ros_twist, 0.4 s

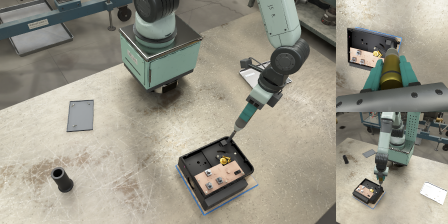R 451 17 231, -5 -13 -99, -27 96 -11, 33. Camera 662 -489 829, -46 40 -80, 57 82 8

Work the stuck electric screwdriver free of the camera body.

twist: {linear: {x: 0.001, y: 0.008, z: 0.003}, angular: {x: -0.03, y: -0.01, z: 0.00}}
gripper: {position: 0.001}
